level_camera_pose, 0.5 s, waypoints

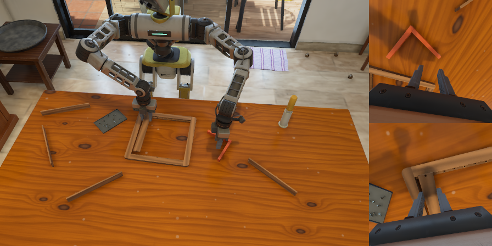R -194 1128 976, 0 100 0, 99 0 -15, 31. L 151 1068 779, -10 99 -8, 3 -8 -100, 36. Base. Camera 1171, 0 77 64, 100 0 0
R452782494500600500599500485031 L538767445490599492503492400036 B500500500

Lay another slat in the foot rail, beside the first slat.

R451782494500600499599500485000 L559771442515597481449491414036
